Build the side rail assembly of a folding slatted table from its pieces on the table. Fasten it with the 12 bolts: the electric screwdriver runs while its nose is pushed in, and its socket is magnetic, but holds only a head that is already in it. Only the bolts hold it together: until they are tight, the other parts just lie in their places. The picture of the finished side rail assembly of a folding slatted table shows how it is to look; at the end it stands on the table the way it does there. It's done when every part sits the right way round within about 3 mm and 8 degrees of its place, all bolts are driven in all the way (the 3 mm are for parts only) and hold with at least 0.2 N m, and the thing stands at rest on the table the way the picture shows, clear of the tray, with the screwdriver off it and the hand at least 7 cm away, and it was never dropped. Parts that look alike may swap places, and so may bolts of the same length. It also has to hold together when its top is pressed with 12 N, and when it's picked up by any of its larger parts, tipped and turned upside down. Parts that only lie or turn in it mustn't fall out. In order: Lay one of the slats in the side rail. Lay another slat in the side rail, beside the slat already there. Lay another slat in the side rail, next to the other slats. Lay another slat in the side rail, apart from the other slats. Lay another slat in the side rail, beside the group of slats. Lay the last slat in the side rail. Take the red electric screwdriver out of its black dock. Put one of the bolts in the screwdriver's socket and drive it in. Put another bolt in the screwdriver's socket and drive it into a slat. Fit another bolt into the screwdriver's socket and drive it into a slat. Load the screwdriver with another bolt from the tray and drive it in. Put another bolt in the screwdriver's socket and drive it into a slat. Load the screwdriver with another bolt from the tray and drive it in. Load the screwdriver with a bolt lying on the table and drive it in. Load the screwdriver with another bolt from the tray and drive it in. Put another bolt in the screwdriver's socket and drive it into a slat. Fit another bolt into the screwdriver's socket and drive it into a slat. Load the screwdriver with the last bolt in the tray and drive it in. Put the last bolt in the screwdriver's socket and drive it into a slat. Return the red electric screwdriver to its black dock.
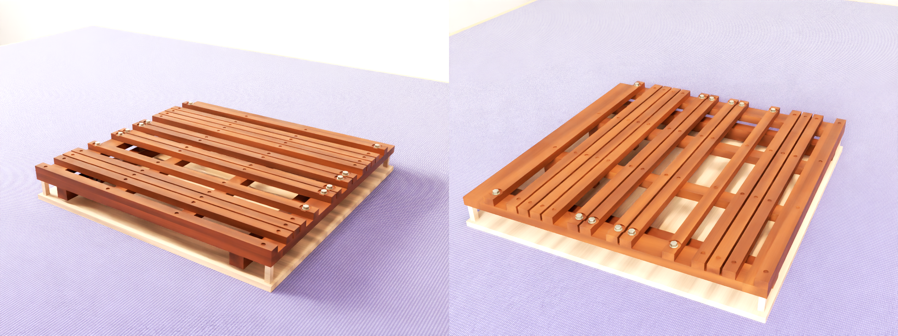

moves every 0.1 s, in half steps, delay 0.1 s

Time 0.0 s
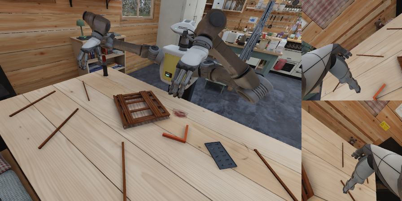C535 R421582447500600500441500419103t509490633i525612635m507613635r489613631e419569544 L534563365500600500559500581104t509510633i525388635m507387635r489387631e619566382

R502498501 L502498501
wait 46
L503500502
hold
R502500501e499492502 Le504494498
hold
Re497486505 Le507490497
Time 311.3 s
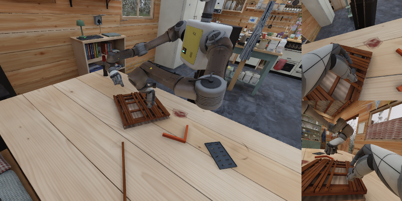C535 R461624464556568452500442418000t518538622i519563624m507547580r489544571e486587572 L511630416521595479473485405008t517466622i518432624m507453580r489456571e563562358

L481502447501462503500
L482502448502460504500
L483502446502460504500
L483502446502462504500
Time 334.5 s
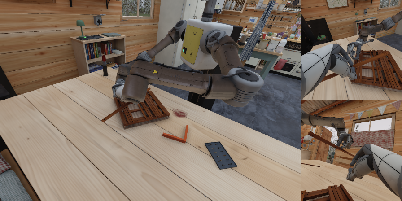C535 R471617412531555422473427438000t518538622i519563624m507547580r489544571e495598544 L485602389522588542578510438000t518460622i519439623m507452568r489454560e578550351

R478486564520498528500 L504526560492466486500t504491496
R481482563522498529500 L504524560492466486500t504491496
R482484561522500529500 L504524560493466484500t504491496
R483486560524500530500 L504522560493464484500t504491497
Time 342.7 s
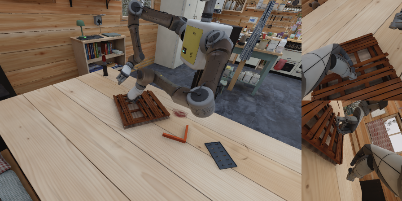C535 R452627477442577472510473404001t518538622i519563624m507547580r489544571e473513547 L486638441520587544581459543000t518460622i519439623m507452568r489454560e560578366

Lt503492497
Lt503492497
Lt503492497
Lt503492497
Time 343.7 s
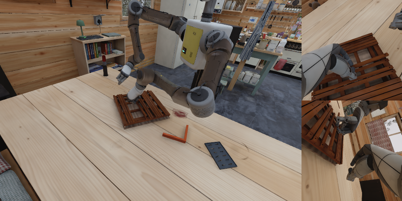C535 R452627477442577472510473404001t518538622i519563624m507547580r489544571e473513547 L486638441520587544581459543000t518460622i519439623m507452568r489454560e560578366

Lt503492496
Lt503492496
Lt503492497
Lt503492497
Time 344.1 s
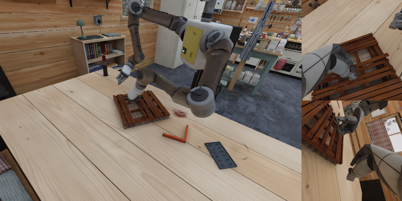C535 R452627477442577472510473404001t518538622i519563624m507547580r489544571e473513547 L486638441520587544581459543000t518460622i519439623m507452568r489454560e560578366

Lt503492497
Lt503492497
Lt503492497
Lt503492497
Lt503492497
Lt503491497
Lt503491497
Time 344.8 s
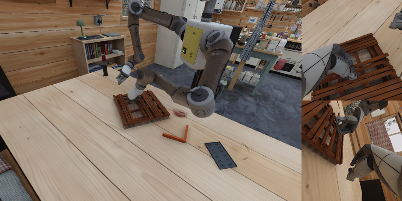C535 R452627477442577472510473404001t518538622i519563624m507547580r489544571e473513547 L486638441520587544581459543000t518460622i519439623m507452568r489454560e560578366

Lt503492496
Lt503492496
Lt503492496
Lt503492497
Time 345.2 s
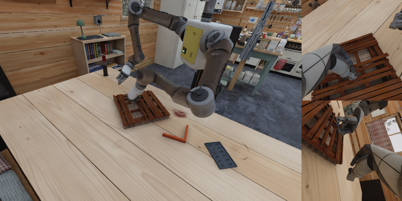C535 R452627477442577472510473404001t518538622i519563624m507547580r489544571e473513547 L486638441520587544581459543000t518460622i519439623m507452568r489454560e560578366

Lt503492497
Lt503492497
Lt503492497
L502502501502500501500t503492497
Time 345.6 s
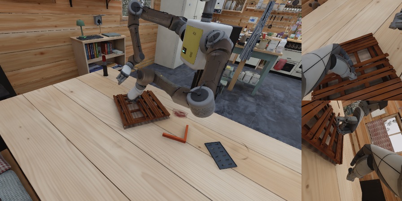C535 R452627477442577472510473404001t518538622i519563624m507547580r489544571e473513547 L486638441520587544581459543000t518460622i519439623m507452568r489454560e560578366

L502508501506504501500t503492497
L500512500508506502500t503492497
L499512502t503492497
L501512503t503491497
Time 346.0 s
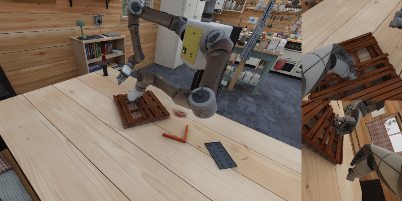C535 R452627477442577472510473404001t518538622i519563624m507547580r489544571e473513547 L486640441520586548582459539000t518460622i519439623m507452568r489454560e562579365

L501510503t503491496
L502506501t503492496
L502506501t503492496
Lt503492497
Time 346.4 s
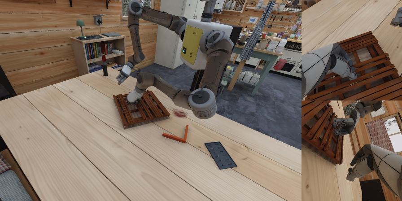C535 R451627477442577472510473404001t518538622i519563624m507547580r489544571e473513547 L486642441520586547582459539000t518460622i519439623m507452568r489454560e562580366

L503502502t503492497
Lt503492497
L502500501t503492497
L501500503t503492497
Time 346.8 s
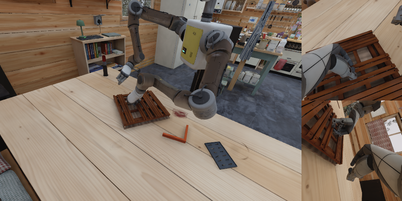C535 R452627477442577472510473404001t518538622i519563624m507547580r489544571e473513547 L486643441520586547582459539000t518460622i519439623m507452568r489454560e563581366

L500500504t503492497
Lt503492497
Lt503491497
Lt503491497
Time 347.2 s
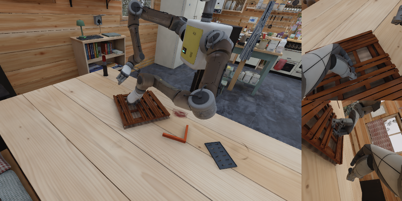C535 R451627477442577472510473404001t518538622i519563624m507547580r489544571e473513547 L486643441520586547582459539000t518460622i519439623m507452568r489454560e562581366

L502500501t503491496
Lt503492496
Lt503492496
Lt503491497
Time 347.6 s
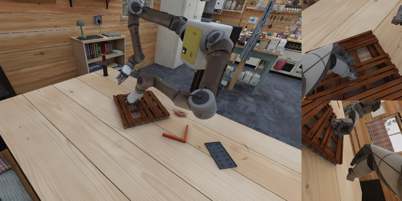C535 R452627477442577472510473404001t518538622i519563624m507547580r489544571e473513547 L486643441520586547582459539000t518460622i519439623m507452568r489454560e562581366

Lt503491497i501507497
Lt503491497
Lt503491497
Lt503491497
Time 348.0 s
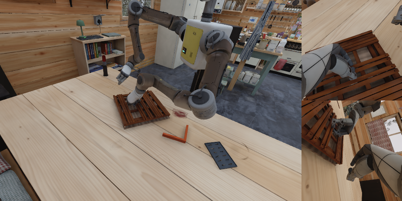C535 R452627477442577472510473404001t518538622i519563624m507547580r489544571e473513547 L486643441520586547582459539000t518460622i519439623m507452568r489454560e562581366

Lt503491497
Lt503491496
Lt503491496
Lt503491496
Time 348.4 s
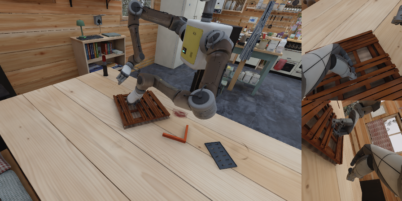C535 R452627477442577472510473404001t518538622i519563624m507547580r489544571e473513547 L486643441520586547582459539000t518460622i519439623m507452568r489454560e562581366

Lt503491497
Lt503491497
Lt503491497
Lt503491496
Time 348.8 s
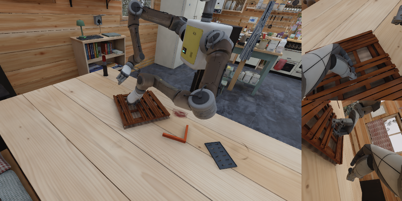C535 R452627477442577472510473404001t518538622i519563624m507547580r489544571e473513547 L486643441520586547582459539000t518460622i519439623m507452568r489454560e562581366

Lt503491496
Lt503491496
Lt503491497
Lt503491497
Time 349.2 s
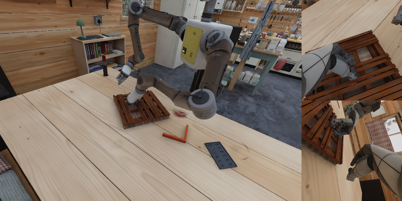C535 R452627477442577472510473404001t518538622i519563624m507547580r489544571e473513547 L486643441520586547582459539000t518460622i519439623m507452568r489454560e562581366

Lt503491497
Lt503491496
Lt503491496
Lt503491496
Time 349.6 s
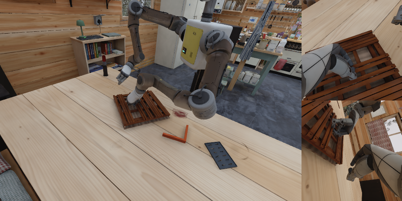C535 R452627477442577472510473404001t518538622i519563624m507547580r489544571e473513547 L486643441520586547582459539000t518460622i519439623m507452568r489454560e562581366

Lt503491496
Lt503491497
Lt503491497
Lt503491497
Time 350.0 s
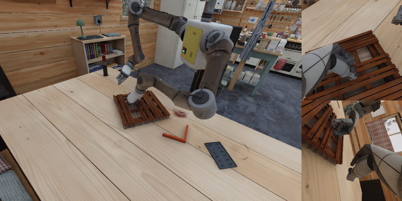C535 R452627477442577472510473404001t518538622i519563624m507547580r489544571e473513547 L486643441520586547582459539000t518460622i519439623m507452568r489454560e562581366

Lt503491496
Lt503491496
Lt503491496
Lt503491496
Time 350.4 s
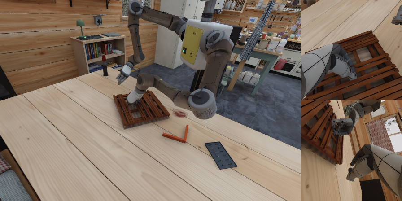C535 R452627477442577472510473404001t518538622i519563624m507547580r489544571e473513547 L486643441520586547582459539000t518460622i519439623m507452568r489454560e562581366

Lt503491496
Lt503491496
L503498499t503491497
Lt503491497
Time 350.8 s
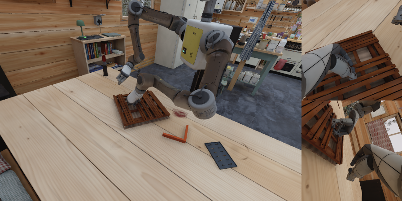C535 R452627477442577472510473404001t518538622i519563624m507547580r489544571e473513547 L486643441520586547582459539000t518460622i519439623m507452568r489454560e563581366

L503498499t503491497
Lt503491496
L503500502t503491496
Lt503491496
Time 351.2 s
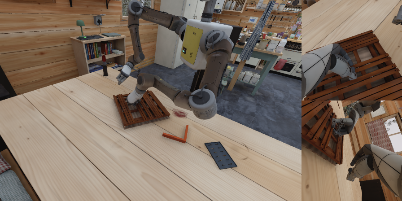C535 R452627477442577472510473404001t518538622i519563624m507547580r489544571e473513547 L486643440520586547582459539000t518460622i519439623m507452568r489454560e563581366

L501500503t503491496
L500500504t503492496
Lt503491496
L499500502t503491497
